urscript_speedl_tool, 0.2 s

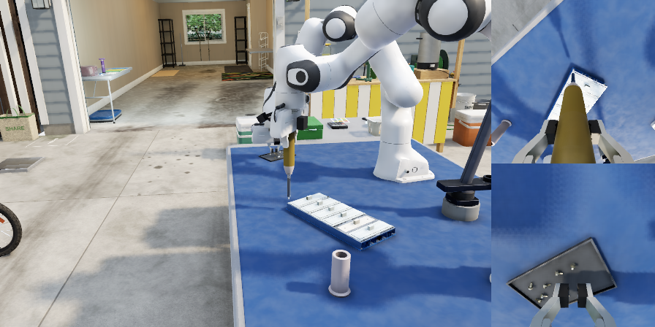R 114 520 1695, 0 100 0, -100 0 -5, 10. L 124 330 1155, 0 100 0, 50 0 86, 35. Camera 1322, -1 33 95, 100 3 0

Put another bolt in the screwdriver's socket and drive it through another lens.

speedl(in_tool([0.000, 0.000, 0.000, 0.00, 0.00, 0.00]), a=5) # right
rq_move(224) # right
speedl(in_tool([0.000, 0.000, 0.000, 0.00, 0.00, 0.00]), a=5) # left
rq_move(176) # left
